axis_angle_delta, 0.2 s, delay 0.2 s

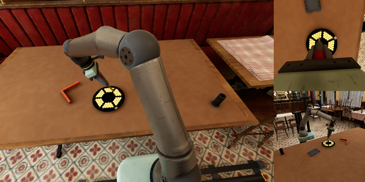R 513 273 158, 4 -36 -93, -99 -13 1, 30. Base. Camera 9 141 651, 63 -7 -77, -12 -99 0

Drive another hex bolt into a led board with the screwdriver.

position: -1.5 6.2 0.8; rotation: 0.95 0.16 0.28 17.4; gripper: 0.0
base: 0.0 0.0 0.0
